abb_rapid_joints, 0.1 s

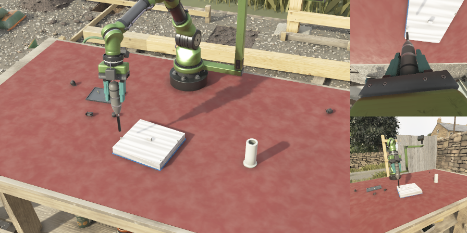R joints 9 27 -4 77 -14 77 -48, 506 -82 219, 21 5 -98, -21 98 0, 40. Camera 1655 613 1116, -74 -31 -60, -37 93 -2
MoveAbsJ [8.8,26.7,-3.6,77.4,-14.4,76.9,-48.1], vmax, fine, tool0;
g_MoveTo 39.9;

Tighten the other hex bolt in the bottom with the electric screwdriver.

MoveAbsJ [8.8,26.4,-3.6,77.6,-14.4,77.0,-48.1], vmax, fine, tool0;
g_MoveTo 29.9;
